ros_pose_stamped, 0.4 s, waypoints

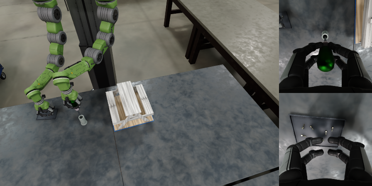R 530 -301 794, 5 1 -100, -17 99 0, 11, tips 19 -14 130, 18 14 131, -18 13 131, -18 -13 131. L 590 -16 1002, 0 0 -100, 0 100 0, 10, tips 19 13 143, 18 -13 143, -18 -13 143, -18 13 143. Base. Camera 1208 404 1909, -62 1 -78, 0 100 0
right_pose: {position: {x: 0.5301, y: -0.3011, z: 0.7941}, orientation: {x: -0.086, y: 0.996, z: 0.002, w: 0.026}}
right_gripper: {position: 0.0113}
right_thumb: {thumb_x: 0.0186, thumb_y: -0.0138, thumb_z: 0.1303}
right_index: {index_x: 0.0184, index_y: 0.0135, index_z: 0.1306}
right_middle: {middle_x: -0.0184, middle_y: 0.0131, middle_z: 0.1305}
right_ring: {ring_x: -0.0184, ring_y: -0.0129, ring_z: 0.1308}
left_pose: {position: {x: 0.5896, y: -0.0164, z: 1.0021}, orientation: {x: -0.002, y: 1.000, z: 0.001, w: 0.001}}
left_gripper: {position: 0.0102}
left_thumb: {thumb_x: 0.0190, thumb_y: 0.0127, thumb_z: 0.1427}
left_index: {index_x: 0.0184, index_y: -0.0135, index_z: 0.1433}
left_middle: {middle_x: -0.0184, middle_y: -0.0128, middle_z: 0.1428}
left_ring: {ring_x: -0.0184, ring_y: 0.0128, ring_z: 0.1426}
base: {forward: 0.0000, left: 0.0000, turn_left: 0.000}

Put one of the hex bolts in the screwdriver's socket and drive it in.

right_pose: {position: {x: 0.5296, y: -0.2997, z: 0.7856}, orientation: {x: -0.079, y: 0.997, z: 0.003, w: 0.026}}
right_gripper: {position: 0.0115}
right_thumb: {thumb_x: 0.0186, thumb_y: -0.0137, thumb_z: 0.1303}
right_index: {index_x: 0.0184, index_y: 0.0139, index_z: 0.1308}
right_middle: {middle_x: -0.0184, middle_y: 0.0134, middle_z: 0.1307}
right_ring: {ring_x: -0.0184, ring_y: -0.0132, ring_z: 0.1310}
left_pose: {position: {x: 0.5898, y: -0.0157, z: 1.0030}, orientation: {x: -0.002, y: 1.000, z: 0.001, w: -0.003}}
left_gripper: {position: 0.0000}
left_thumb: {thumb_x: 0.0184, thumb_y: -0.0038, thumb_z: 0.1335}
left_index: {index_x: 0.0184, index_y: 0.0146, index_z: 0.1278}
left_middle: {middle_x: -0.0184, middle_y: 0.0132, middle_z: 0.1278}
left_ring: {ring_x: -0.0184, ring_y: -0.0148, ring_z: 0.1272}
base: {forward: -0.0002, left: -0.0001, turn_left: 0.000}
